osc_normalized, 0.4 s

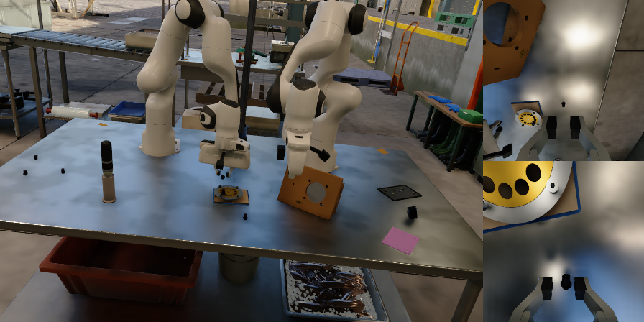R 291 -44 792, 10 -1 -100, -10 -99 0, 26. L 560 187 950, 0 1 -100, 100 0 0, 16. Camera 1668 51 1460, -91 -2 -40, -6 99 9

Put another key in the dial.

[0.010, -0.005, -0.094, 0.000, -0.004, 0.018, 0.35, 0.000, 0.000, 0.000, 0.000, 0.000, 0.000, 0.60]
